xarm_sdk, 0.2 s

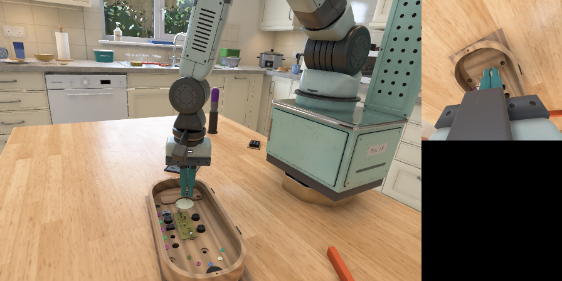R 385 -55 56, -1 -2 -100, -91 42 0, 5. Camera 606 414 370, -47 -81 -35, -87 48 7
arm.set_servo_cartesian([385.0, -54.9, 55.6, 179.7, -1.3, -114.6])
arm.set_gripper_position(47)

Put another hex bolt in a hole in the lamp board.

arm.set_servo_cartesian([385.7, -54.9, 50.1, 179.8, -1.2, -114.6])
arm.set_gripper_position(45)
